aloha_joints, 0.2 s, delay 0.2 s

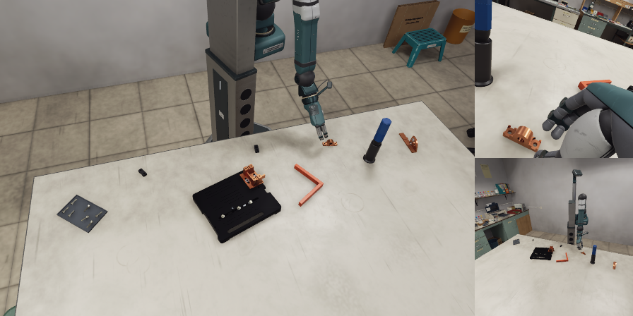R joints 98 43 123 -28 34, 16 -521 57, 31 -21 -93, -58 -82 -1, 25, tips 15 27 124, 24 67 126, 6 67 126. Torso joints 636. Base. Camera -812 -1145 1047, 36 54 -76, 84 -55 0
[1.714, 0.753, 2.151, -0.491, 0.602, 0.26, 0.015, 0.027, 0.124, 0.024, 0.067, 0.126, 0.006, 0.067, 0.126, 0.636, 0.000, 0.000, 0.000]

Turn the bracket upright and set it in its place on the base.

[1.685, 0.784, 2.080, -0.452, 0.601, 0.26, 0.015, 0.027, 0.124, 0.024, 0.067, 0.126, 0.006, 0.067, 0.126, 0.636, 0.000, 0.000, 0.000]
